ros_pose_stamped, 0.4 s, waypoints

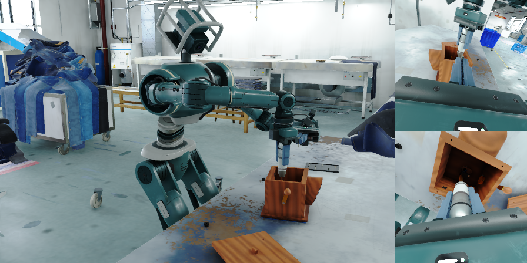R 536 -176 182, 1 0 -100, 76 -64 1, 32. L 529 18 205, 9 -100 -4, -100 -9 0, 2. Base. Camera 1020 -1482 623, -52 82 -24, 85 53 -2
right_pose: {position: {x: 0.5358, y: -0.1765, z: 0.1823}, orientation: {x: 0.907, y: 0.422, z: 0.002, w: 0.002}}
right_gripper: {position: 0.0316}
left_pose: {position: {x: 0.5289, y: 0.0179, z: 0.2046}, orientation: {x: 0.533, y: -0.488, z: 0.509, w: 0.468}}
left_gripper: {position: 0.0022}
base: {forward: 0.0000, left: 0.0000, turn_left: 0.000}

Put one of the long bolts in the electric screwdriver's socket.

right_pose: {position: {x: 0.5352, y: -0.1764, z: 0.2237}, orientation: {x: 0.905, y: 0.425, z: 0.001, w: 0.000}}
right_gripper: {position: 0.0002}
left_pose: {position: {x: 0.5292, y: 0.0179, z: 0.2045}, orientation: {x: 0.534, y: -0.488, z: 0.508, w: 0.468}}
left_gripper: {position: 0.0048}
base: {forward: 0.0000, left: 0.0002, turn_left: 0.000}
